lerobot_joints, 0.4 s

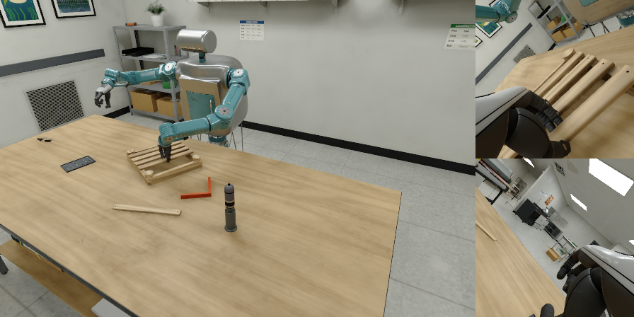R joints 55 73 -30 116 68 -49 19, 572 -321 262, 40 14 -91, 85 31 42, 28, tips 16 17 107, 17 76 108, 7 44 74. L joints 77 16 -66 56 101 -84 -82, 549 63 51, -2 -4 -100, 41 91 -5, 20, tips 15 -29 124, 23 -64 125, 7 -64 125. Torso joints 227. Base. Camera 1466 1030 761, -75 -45 -49, -50 86 -2
{"right_j1.pos": 55.4, "right_j2.pos": 73.3, "right_j3.pos": -30.4, "right_j4.pos": 115.7, "right_j5.pos": 67.8, "right_j6.pos": -48.7, "right_j7.pos": 18.8, "right_grip.pos": 29, "right_thumb_x.pos": 16.2, "right_thumb_y.pos": 17.1, "right_thumb_z.pos": 106.6, "right_index_x.pos": 16.6, "right_index_y.pos": 76.3, "right_index_z.pos": 107.5, "right_middle_x.pos": 6.6, "right_middle_y.pos": 43.7, "right_middle_z.pos": 73.7, "left_j1.pos": 77.3, "left_j2.pos": 16.0, "left_j3.pos": -65.7, "left_j4.pos": 55.8, "left_j5.pos": 100.9, "left_j6.pos": -83.7, "left_j7.pos": -81.6, "left_grip.pos": 20, "left_thumb_x.pos": 14.9, "left_thumb_y.pos": -29.5, "left_thumb_z.pos": 124.0, "left_index_x.pos": 23.4, "left_index_y.pos": -64.1, "left_index_z.pos": 125.2, "left_middle_x.pos": 6.6, "left_middle_y.pos": -64.2, "left_middle_z.pos": 124.6, "t1.pos": 226.8, "forward.pos": 0.0, "left.pos": 0.0, "turn_left.pos": 0.0}

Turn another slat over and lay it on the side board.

{"right_j1.pos": 55.4, "right_j2.pos": 73.4, "right_j3.pos": -30.4, "right_j4.pos": 115.7, "right_j5.pos": 67.8, "right_j6.pos": -48.7, "right_j7.pos": 18.9, "right_grip.pos": 29, "right_thumb_x.pos": 16.1, "right_thumb_y.pos": 17.8, "right_thumb_z.pos": 106.6, "right_index_x.pos": 16.6, "right_index_y.pos": 76.4, "right_index_z.pos": 107.5, "right_middle_x.pos": 6.6, "right_middle_y.pos": 43.8, "right_middle_z.pos": 73.8, "left_j1.pos": 77.4, "left_j2.pos": 16.1, "left_j3.pos": -65.6, "left_j4.pos": 56.1, "left_j5.pos": 100.9, "left_j6.pos": -83.8, "left_j7.pos": -81.3, "left_grip.pos": 24, "left_thumb_x.pos": 14.9, "left_thumb_y.pos": -28.2, "left_thumb_z.pos": 124.1, "left_index_x.pos": 23.6, "left_index_y.pos": -66.5, "left_index_z.pos": 125.6, "left_middle_x.pos": 6.7, "left_middle_y.pos": -66.5, "left_middle_z.pos": 125.1, "t1.pos": 226.8, "forward.pos": 0.0, "left.pos": 0.0, "turn_left.pos": 0.0}
